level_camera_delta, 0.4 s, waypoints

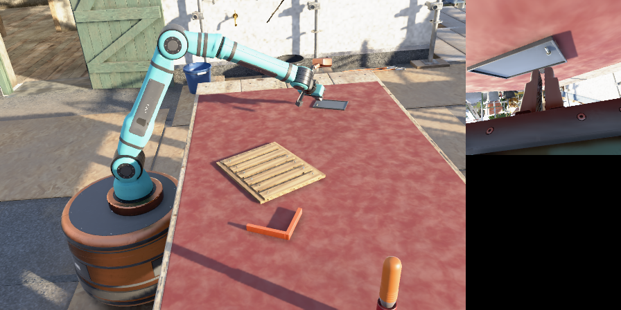R 335 785 1861, 44 68 59, -81 1 59, 6. Base. Camera 832, -4 49 87, 100 8 0

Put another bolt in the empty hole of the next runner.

R420477349472496519494 B500500500
